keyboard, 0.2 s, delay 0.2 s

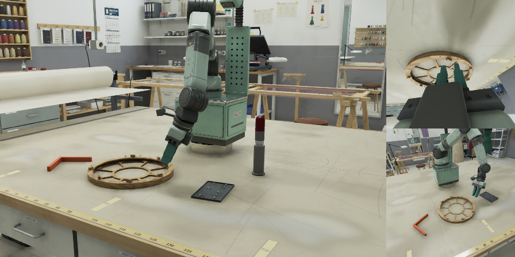R -89 376 1237, -40 91 10, -24 0 -97, 19. Camera 465, 0 22 98, 100 0 0

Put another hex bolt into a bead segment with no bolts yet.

> d39 f11 s15 k2 e2 l7 x2
